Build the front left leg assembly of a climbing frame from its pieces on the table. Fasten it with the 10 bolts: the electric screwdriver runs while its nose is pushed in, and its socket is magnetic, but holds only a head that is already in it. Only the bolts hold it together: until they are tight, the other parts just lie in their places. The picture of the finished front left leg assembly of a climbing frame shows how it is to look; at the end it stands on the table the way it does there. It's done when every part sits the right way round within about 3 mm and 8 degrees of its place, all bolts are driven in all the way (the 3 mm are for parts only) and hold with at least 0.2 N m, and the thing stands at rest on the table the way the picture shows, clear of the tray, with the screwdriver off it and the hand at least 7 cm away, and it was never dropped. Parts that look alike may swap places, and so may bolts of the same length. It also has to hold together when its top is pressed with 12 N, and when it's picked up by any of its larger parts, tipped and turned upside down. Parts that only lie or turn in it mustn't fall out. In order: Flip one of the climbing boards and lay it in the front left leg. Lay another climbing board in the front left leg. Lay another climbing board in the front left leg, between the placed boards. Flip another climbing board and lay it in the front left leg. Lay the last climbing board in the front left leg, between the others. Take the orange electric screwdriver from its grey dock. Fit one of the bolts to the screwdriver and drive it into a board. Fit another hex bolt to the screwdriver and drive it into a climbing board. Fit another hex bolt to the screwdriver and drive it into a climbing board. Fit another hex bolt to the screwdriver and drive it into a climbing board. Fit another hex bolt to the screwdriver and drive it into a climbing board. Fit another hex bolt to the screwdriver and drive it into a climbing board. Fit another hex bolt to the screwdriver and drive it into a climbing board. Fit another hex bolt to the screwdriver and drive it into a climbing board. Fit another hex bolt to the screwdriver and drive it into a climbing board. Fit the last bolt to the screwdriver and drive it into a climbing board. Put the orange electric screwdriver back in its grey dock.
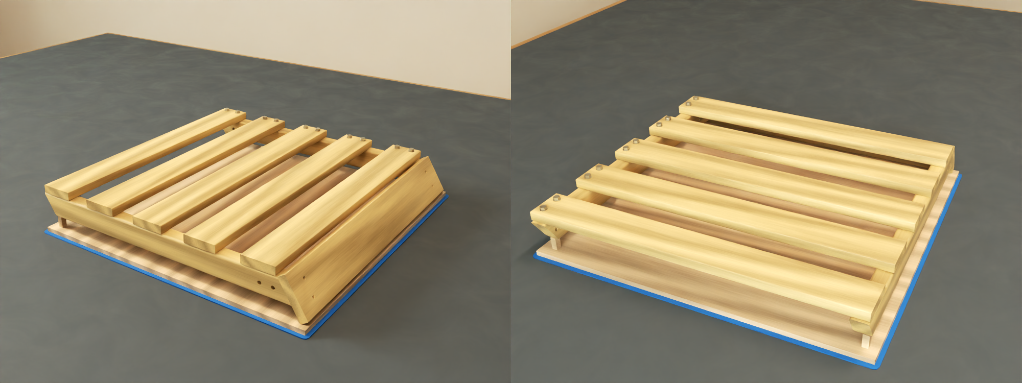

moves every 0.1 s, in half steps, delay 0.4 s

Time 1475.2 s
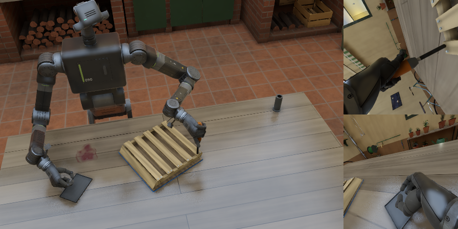C543 R367840499581557511515499401002t518535606i518560608m506543574r490540566l478539559e310819594 L536803539594533508495490599000t565404579i521470570m506472559r489473553l473466563e514791634

hold
L500512500
hold
hold
L500512500
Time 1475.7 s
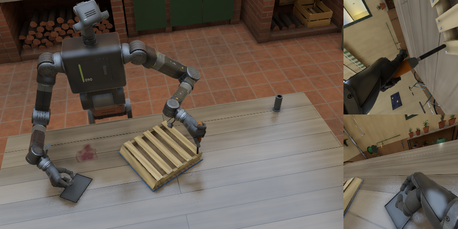C543 R367840499581557511515499401002t518535606i518560608m506543574r490540566l478539559e310819594 L536803539594533508495490599000t565404579i521470570m506472559r489473553l473466563e514791634

hold
hold
L500512500
hold
hold
